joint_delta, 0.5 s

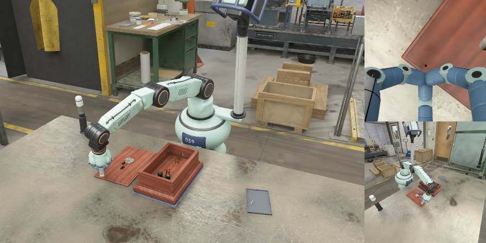R joints 15 63 33 -13 86 -111, 585 -228 42, -27 -21 -94, -17 97 -17, 0, tips 0 -7 132, 7 4 132, -7 4 133. Torso joints 180. Base. Camera 1558 566 907, -82 -34 -45, -39 92 2

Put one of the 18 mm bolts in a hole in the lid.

R506488543503468495500t500505497i493496495m507496494
